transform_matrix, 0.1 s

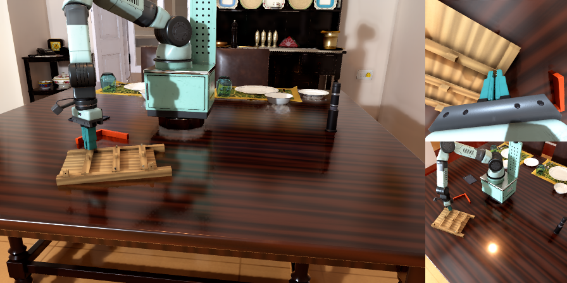R 423 -208 40, 0 1 -100, -53 -85 -1, 6. Camera 1436 313 429, -94 -12 -33, -13 99 1
matrix: 0.850 -0.527 0.005 0.423 -0.528 -0.850 0.008 -0.208 0.000 -0.009 -1.000 0.040; gripper: 0.006

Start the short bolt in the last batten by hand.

matrix: 0.989 -0.147 0.005 0.423 -0.147 -0.989 0.016 -0.208 0.003 -0.016 -1.000 0.038; gripper: 0.003
